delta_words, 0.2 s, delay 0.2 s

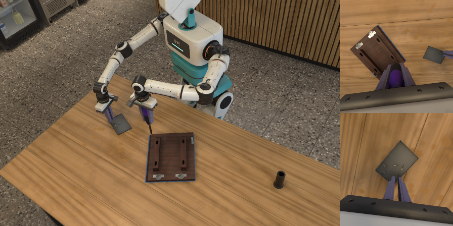R -510 1439 1303, 0 100 0, -43 0 -90, 12. L -241 1248 1106, 0 100 1, -86 0 52, 31. Base. Camera 1479, -8 74 67, 99 10 0

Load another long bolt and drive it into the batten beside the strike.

R right 1 down 10 tipaway 0 L right 21 down 20 near 90 tipaway 0 close 8 B500500500
